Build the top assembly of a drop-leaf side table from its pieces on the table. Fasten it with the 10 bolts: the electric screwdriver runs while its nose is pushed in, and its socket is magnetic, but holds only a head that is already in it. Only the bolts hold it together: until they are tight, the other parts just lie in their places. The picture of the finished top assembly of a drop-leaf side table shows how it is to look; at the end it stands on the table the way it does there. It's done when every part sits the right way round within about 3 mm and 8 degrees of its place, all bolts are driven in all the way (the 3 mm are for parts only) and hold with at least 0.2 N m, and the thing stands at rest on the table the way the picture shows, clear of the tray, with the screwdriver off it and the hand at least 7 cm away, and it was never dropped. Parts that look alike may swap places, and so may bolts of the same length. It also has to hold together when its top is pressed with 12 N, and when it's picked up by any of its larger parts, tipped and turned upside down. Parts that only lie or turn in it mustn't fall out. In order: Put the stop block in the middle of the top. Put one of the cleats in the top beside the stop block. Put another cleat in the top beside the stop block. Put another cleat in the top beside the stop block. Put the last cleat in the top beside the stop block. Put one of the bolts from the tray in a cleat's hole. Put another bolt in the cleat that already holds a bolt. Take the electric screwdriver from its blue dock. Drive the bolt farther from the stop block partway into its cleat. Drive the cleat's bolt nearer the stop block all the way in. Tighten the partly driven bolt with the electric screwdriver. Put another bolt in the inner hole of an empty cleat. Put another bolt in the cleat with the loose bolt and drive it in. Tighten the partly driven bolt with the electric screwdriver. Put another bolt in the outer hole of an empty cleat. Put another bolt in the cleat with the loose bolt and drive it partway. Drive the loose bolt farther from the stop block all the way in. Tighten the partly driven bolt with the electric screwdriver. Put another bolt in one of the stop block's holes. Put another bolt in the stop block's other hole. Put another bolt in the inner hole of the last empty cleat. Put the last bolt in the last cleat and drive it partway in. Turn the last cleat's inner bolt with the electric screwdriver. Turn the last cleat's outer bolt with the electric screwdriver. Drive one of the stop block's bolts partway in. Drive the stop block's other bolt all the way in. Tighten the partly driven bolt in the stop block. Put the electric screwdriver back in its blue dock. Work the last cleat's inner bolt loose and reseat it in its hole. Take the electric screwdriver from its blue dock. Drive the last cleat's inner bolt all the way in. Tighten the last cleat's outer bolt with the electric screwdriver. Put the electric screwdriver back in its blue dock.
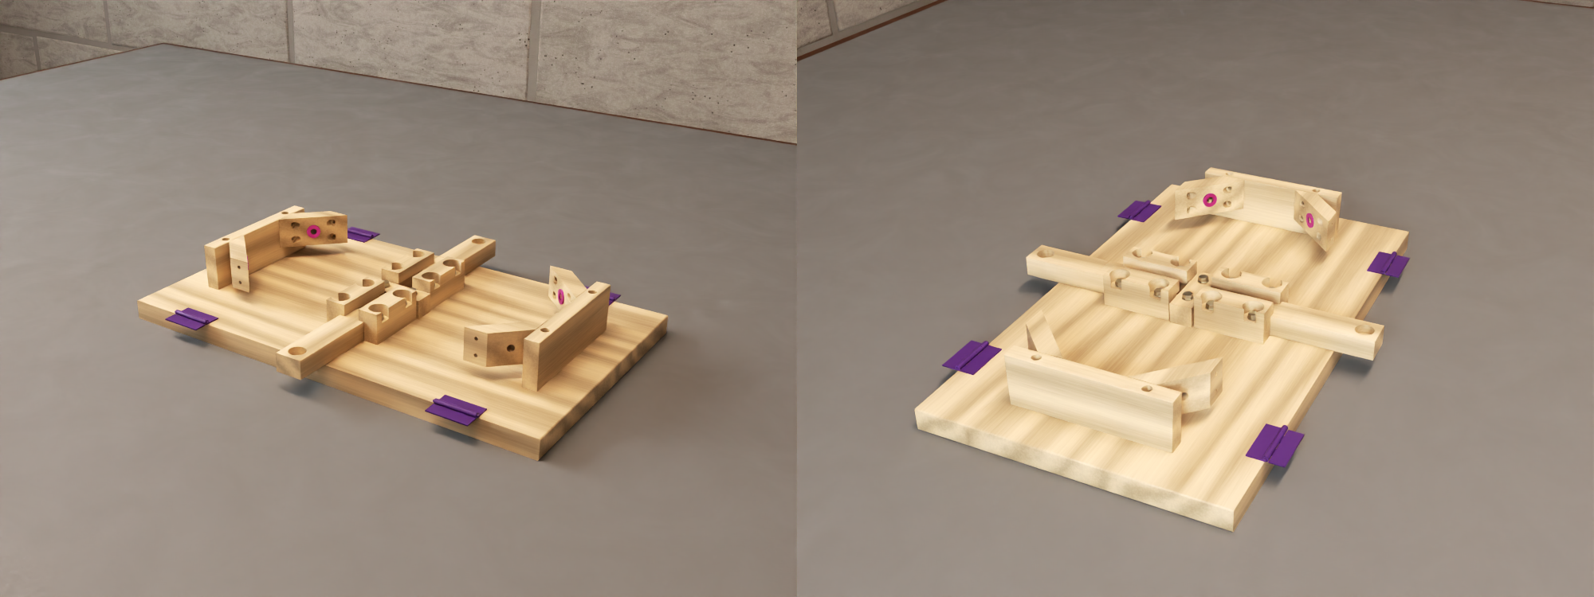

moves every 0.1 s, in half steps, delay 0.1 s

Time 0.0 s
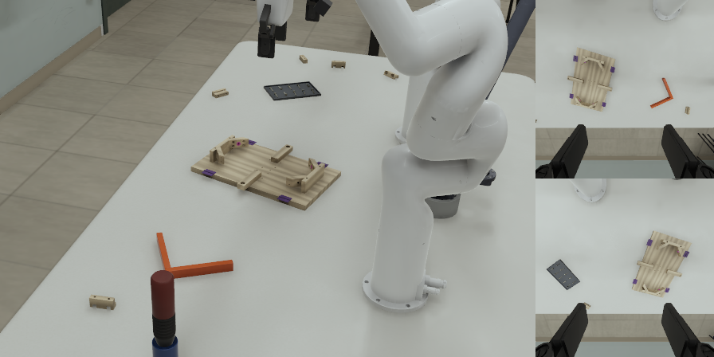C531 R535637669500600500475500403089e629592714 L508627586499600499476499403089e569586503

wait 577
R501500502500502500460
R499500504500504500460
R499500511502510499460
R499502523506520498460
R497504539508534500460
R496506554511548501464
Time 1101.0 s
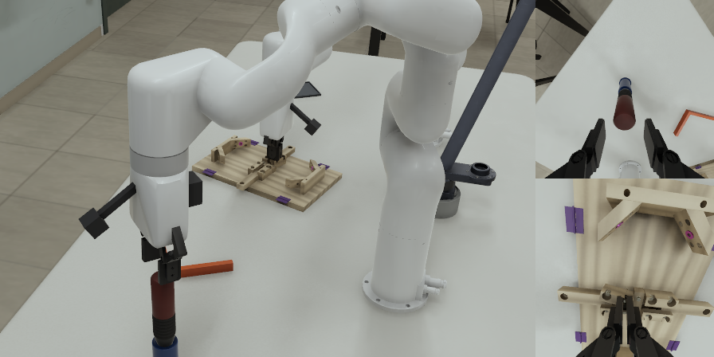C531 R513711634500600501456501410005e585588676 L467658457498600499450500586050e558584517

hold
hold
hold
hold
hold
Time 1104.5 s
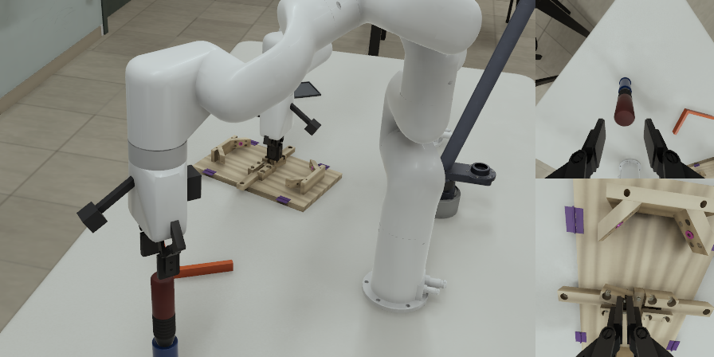C531 R513711634500600501456501410005e585588676 L467658457498600499450500586050e558584517

hold
hold
hold
hold
hold
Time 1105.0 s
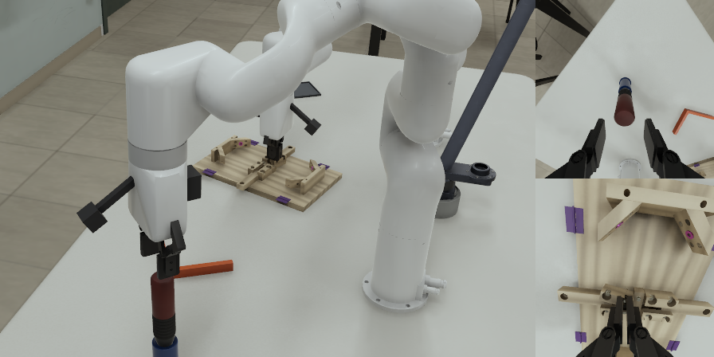C531 R513711634500600501456501410005e585588676 L467658457498600499450500586050e558584517

hold
hold
hold
hold
hold
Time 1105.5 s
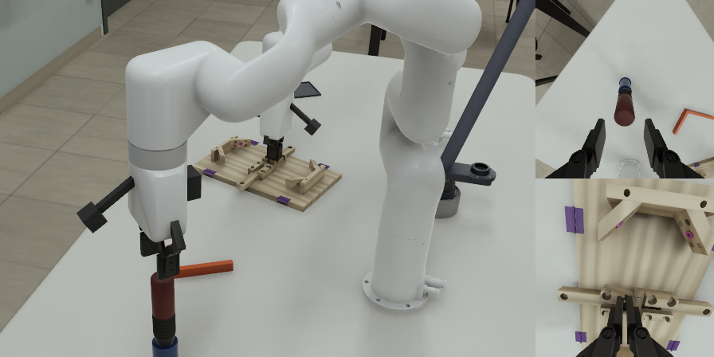C531 R513711634500600501456501410005e585588676 L467658457498600499450500586050e558584517

hold
hold
hold
hold
hold
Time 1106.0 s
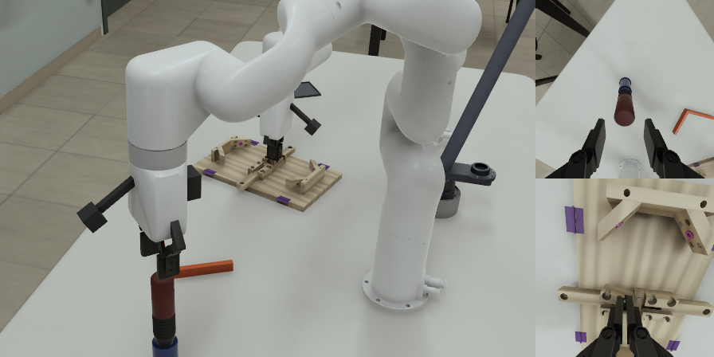C531 R513711634500600501456501410005e585588676 L467658457498600499450500586050e558584517

hold
hold
hold
hold
hold
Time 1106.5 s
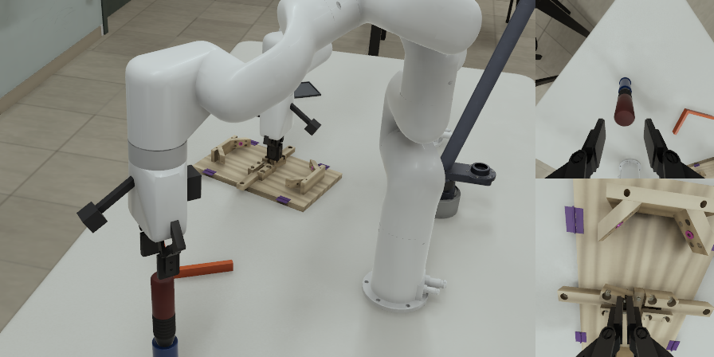C531 R513711634500600501456501410005e585588676 L467658457498600499450500586050e558584517

hold
hold
hold
hold
hold
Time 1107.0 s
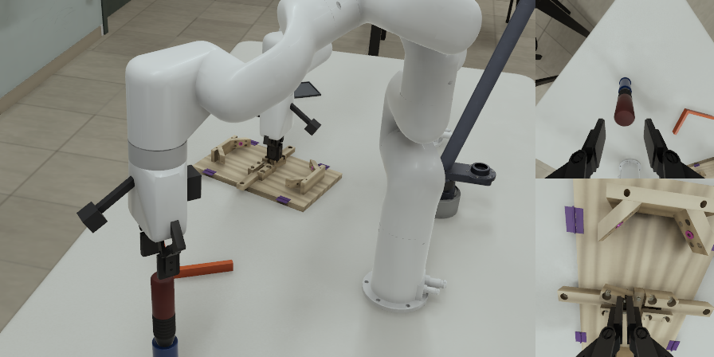C531 R513711634500600501456501410005e585588676 L467658457498600499450500586050e558584517

hold
hold
hold
hold
hold
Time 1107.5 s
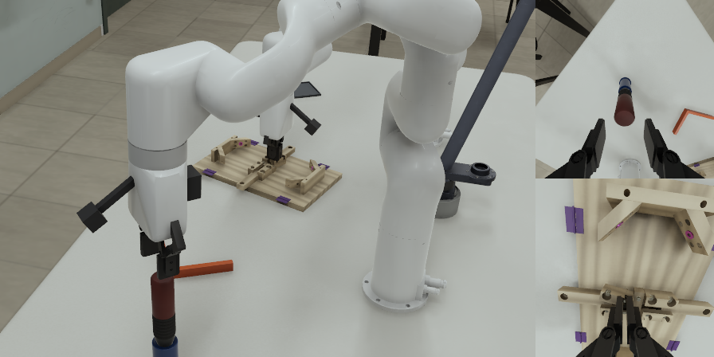C531 R513711634500600501456501410005e585588676 L467658457498600499450500586050e558584517

hold
hold
hold
hold
hold
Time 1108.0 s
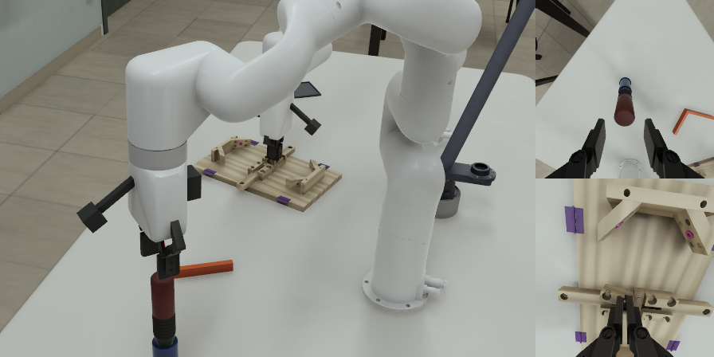C531 R513711634500600501456501410005e585588676 L467658457498600499450500586050e558584517

hold
hold
hold
hold
hold
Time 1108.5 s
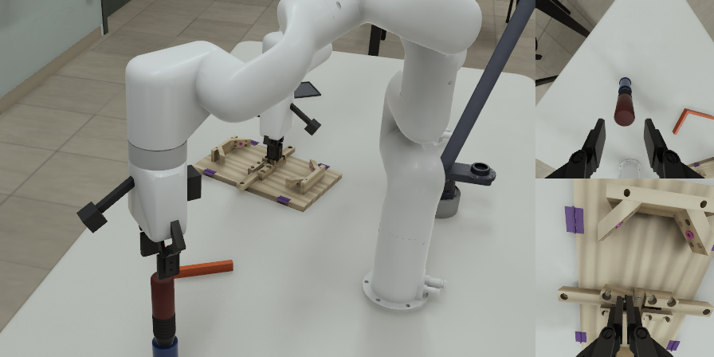C531 R513711634500600501456501410005e585588676 L467658457498600499450500586050e558584517

hold
hold
hold
hold
hold
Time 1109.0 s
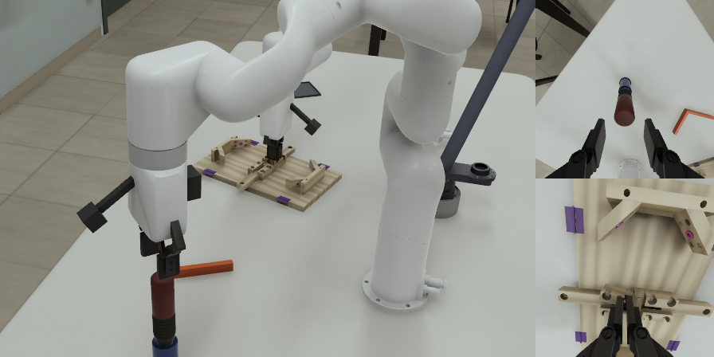C531 R513711634500600501456501410005e585588676 L467658457498600499450500586050e558584517

hold
hold
hold
hold
hold
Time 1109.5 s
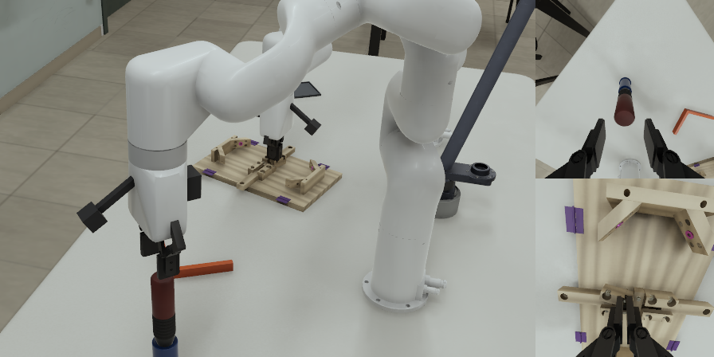C531 R513711634500600501456501410005e585588676 L467658457498600499450500586050e558584517

hold
hold
hold
hold
hold
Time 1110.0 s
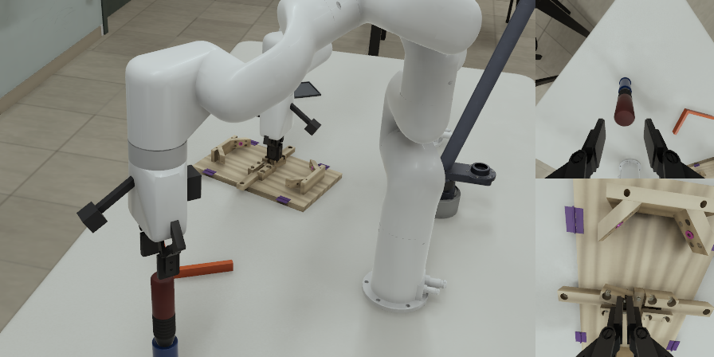C531 R513711634500600501456501410005e585588676 L467658457498600499450500586050e558584517

L501500502500500500461
L499500504
L501500516502498499500
L505500536504496499500
L508500560506494498500
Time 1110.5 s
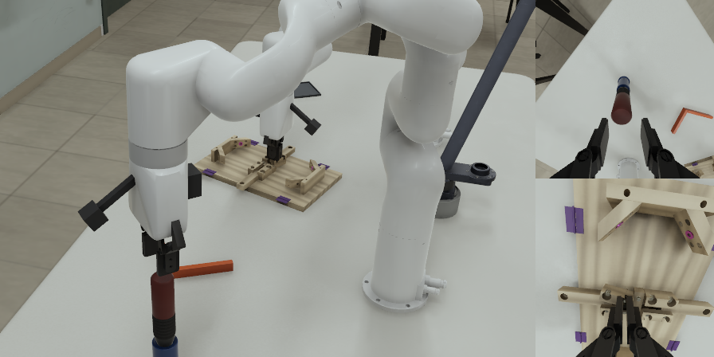C531 R513711634500600501456501410005e585588676 L468658462498600501448499585028e559584517

L509502583507492496500
L511504601508492493500
L512506612510490493500
L513510615511490494500
L513514615511490494500
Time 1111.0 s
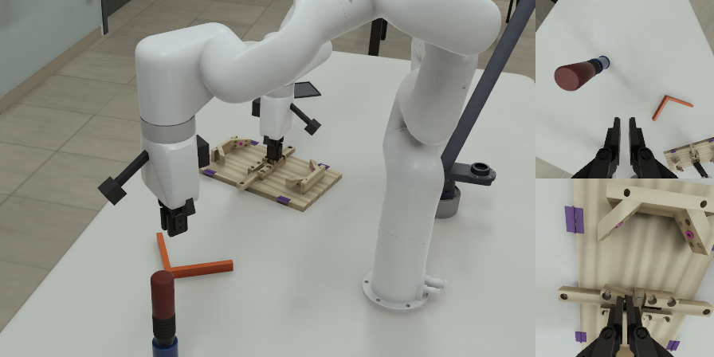C531 R513711634500600501456501410005e585588676 L471660489503600509441495580011e569583518

L513514613510490493500
L514514613510490493500
L517518614510490493500
L516520612510490493500
L514524613512490492500
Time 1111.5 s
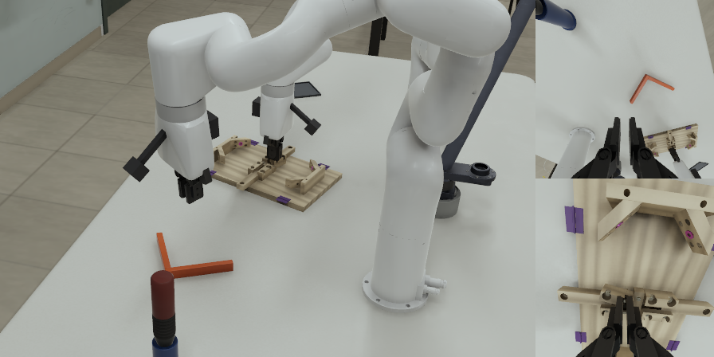C531 R513711634500600501456501410005e585588676 L475664516508598516434493575011e575583519

L513524609510488493500
L513524607510488493500
L514528613510490493500
L513528609510490493500
L513530609510490491500
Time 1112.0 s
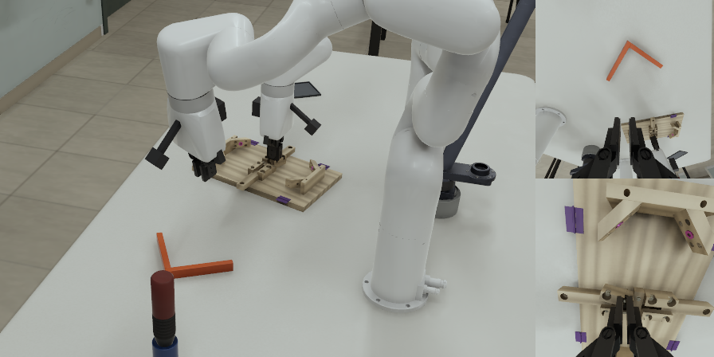C531 R513711634500600501456501410005e585588676 L479670544513596526426492567011e574583521

L513532607510490493500
L511534610510492493500
L511536608508492493500
L511536603508490493500
L515540602508490491500
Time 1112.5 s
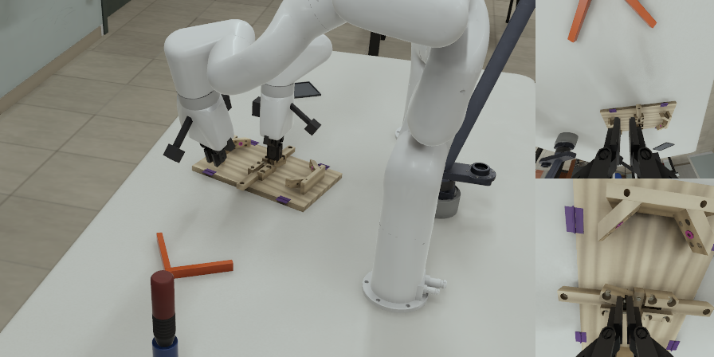C531 R513711634500600501456501410005e585588676 L483680575518592534420493560011e567583524

L515542602510490491500
L514542605510490493500
L512544605508490493500
L512546605508492493500
L510550606508492493500
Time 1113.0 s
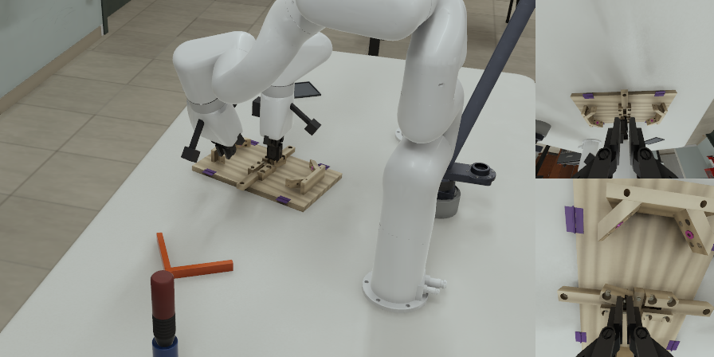C531 R513711634500600501456501410005e585588676 L486691599522588541416496553011e555585532

L508548600508490493500
L507544596508492491500
L507542584506492494500
L506536565505494496500
L505534551504496499500
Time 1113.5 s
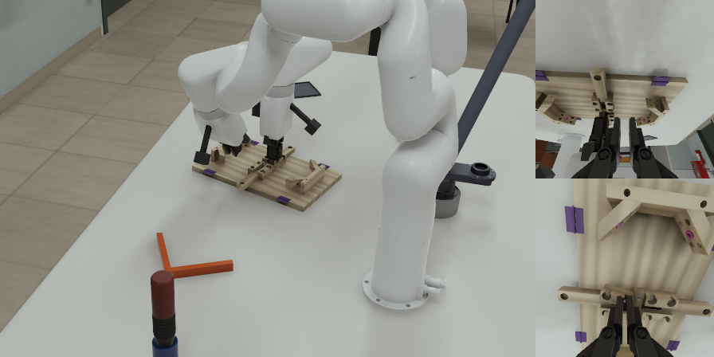C531 R513711634500600501456501410005e585588676 L489702622526584547412500548011e543590542

L501534531502496499500
L504536520502498499500
L505534515e486514521
L503528510
L502516506
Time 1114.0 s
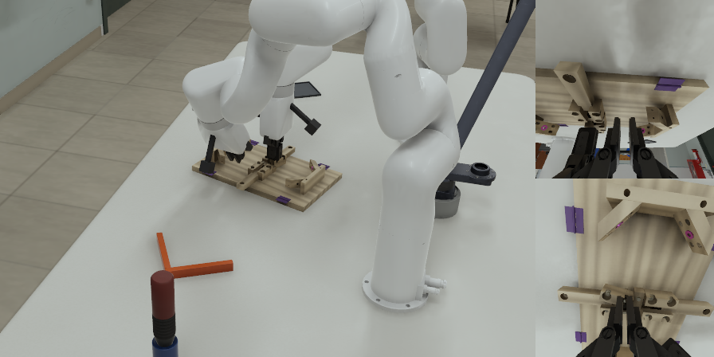C531 R513711634500600501456501410005e585588676 L490711628526584548411500547011e538594548

L499510503
hold
hold
hold
hold
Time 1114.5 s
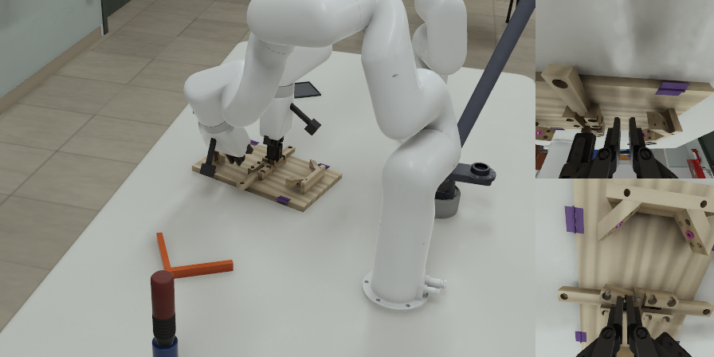C531 R513711634500600501456501410005e585588676 L490712628525584549411500546011e537594548

hold
hold
hold
hold
hold
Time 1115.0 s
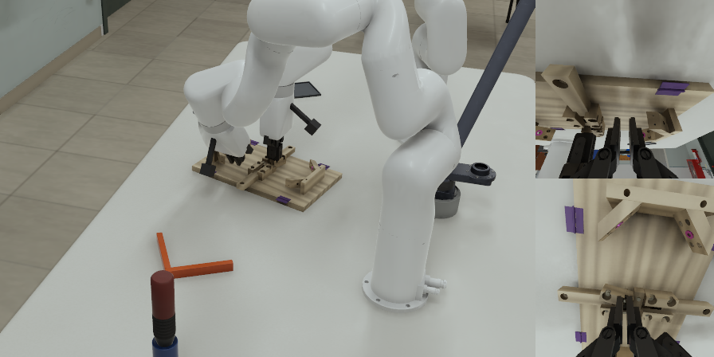C531 R513711634500600501456501410005e585588676 L490712628525584549411500546011e537594548

hold
hold
hold
hold
hold
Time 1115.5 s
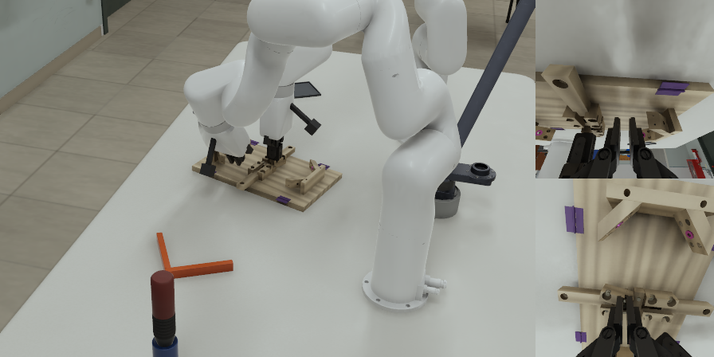C531 R513711634500600501456501410005e585588676 L490712628525584549411500546011e537594548

hold
hold
hold
hold
hold
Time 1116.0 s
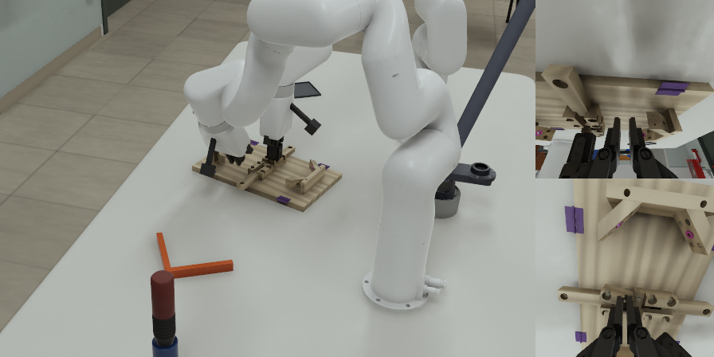C531 R513711634500600501456501410005e585588676 L490712628525584549411500546011e537594548

hold
hold
hold
L500502500
L502508499
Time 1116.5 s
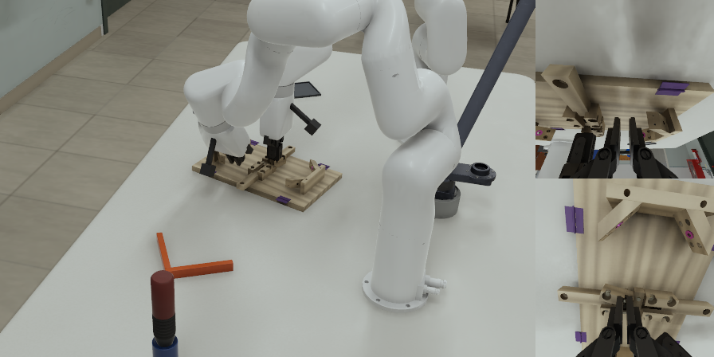C531 R513711634500600501456501410005e585588676 L490712628525584549411500546011e537594548

L503514501
L503516503
L501516504
L501512504
L503508501
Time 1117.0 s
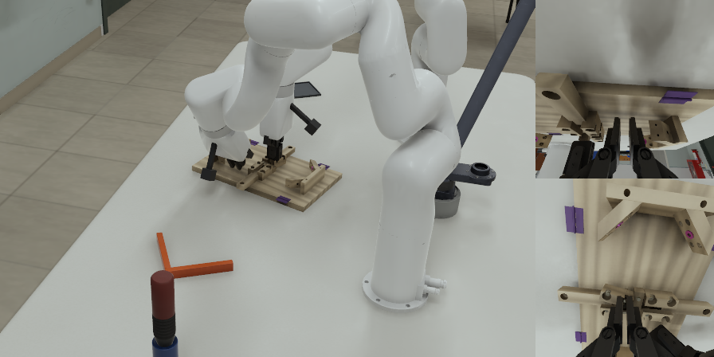C531 R513711634500600501456501410005e585588676 L491716629525584549411500546011e536596550

L503504501
L502506499
L502508499
L501508497
L503510497
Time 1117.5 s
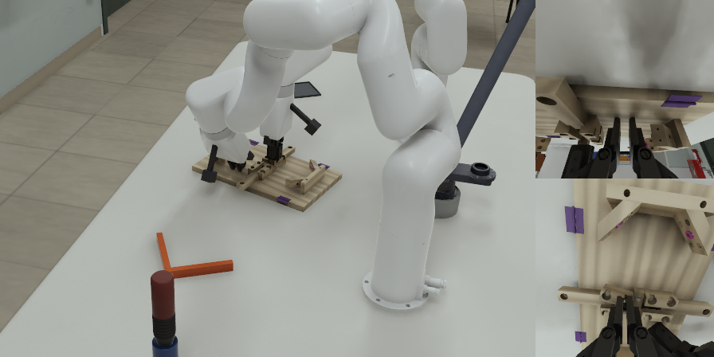C531 R513711634500600501456501410005e585588676 L491716629525584549411500546011e535596550

L503512497498500501500
hold
hold
hold
hold
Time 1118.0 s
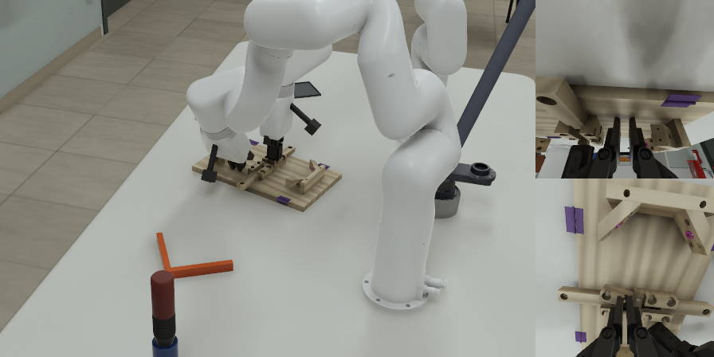C531 R513711634500600501456501410005e585588676 L491716629525584548411499547011e536596550

hold
hold
L505514496
L505516496
hold
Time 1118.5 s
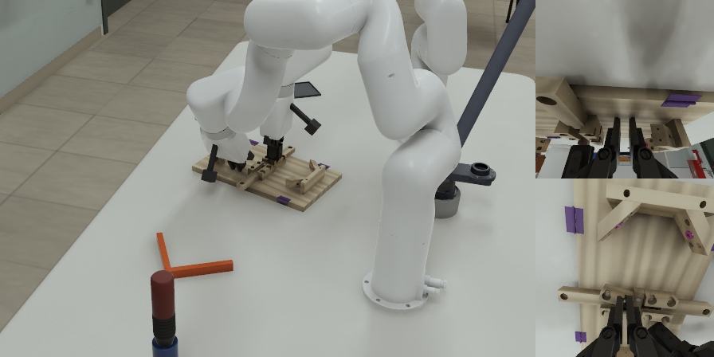C531 R513711634500600501456501410005e585588676 L491716629525584548411499547011e536596550

L505520494
hold
L506522494
hold
hold
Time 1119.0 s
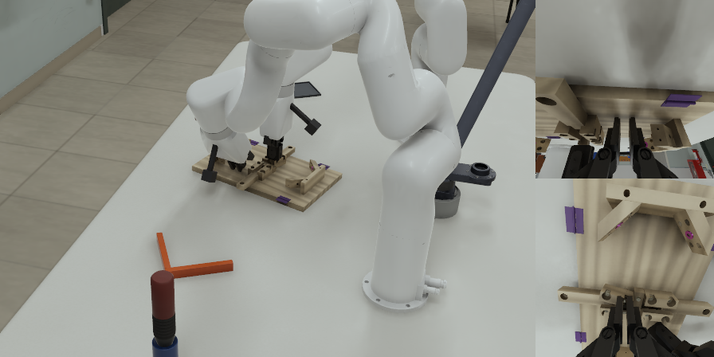C531 R513711634500600501456501410005e585588676 L491716629525584549412499547011e536596550

hold
hold
hold
hold
L506524494
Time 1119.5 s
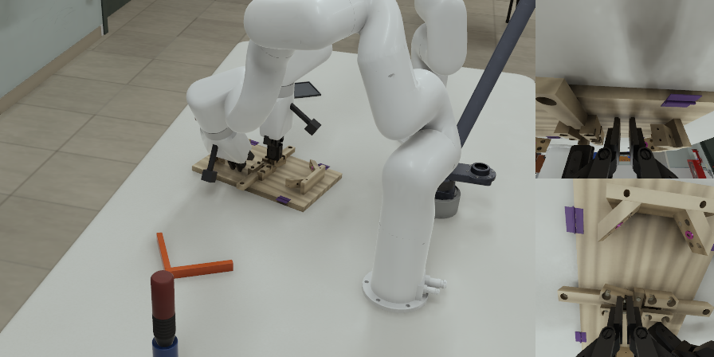C531 R513711634500600501456501410005e585588676 L491716629525584549412499547011e536596550

L508524493
L508526493
hold
L510528493
L510530493
